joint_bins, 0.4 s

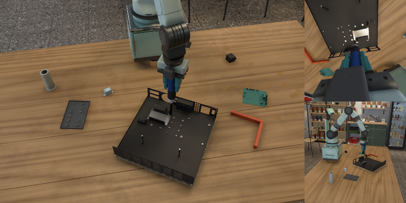R joints 10 30 15 120 -14 32 48, 407 -7 196, -1 1 -100, -53 -85 0, 32. Camera 1050 -164 892, -64 8 -76, 15 99 -2

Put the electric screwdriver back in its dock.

129 119 132 124 133 141 125 0
